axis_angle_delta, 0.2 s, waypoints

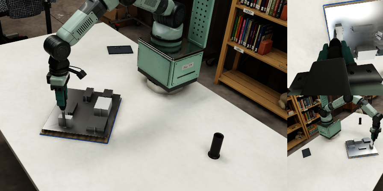R 600 53 927, -1 0 -100, -66 -75 0, 33. Camera 1040 1033 1687, -54 -62 -57, -78 62 7

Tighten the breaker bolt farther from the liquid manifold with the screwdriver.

position: -0.1 0.1 -0.1; rotation: 0.02 -0.08 1.00 9.1; gripper: 0.0
